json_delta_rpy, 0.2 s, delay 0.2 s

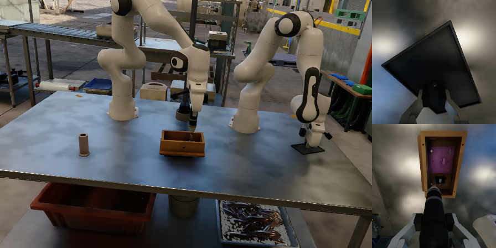R 434 57 981, 0 1 -100, -99 -10 0, 34. L 233 666 781, -2 -4 -100, 100 -7 -2, 14. Camera 1668 50 1460, -91 -2 -40, -6 99 9

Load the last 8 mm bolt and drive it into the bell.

{"right": {"grip": 0.30}, "left": {"position": {"x": 1.1, "y": 0.7, "z": -2.9}}}
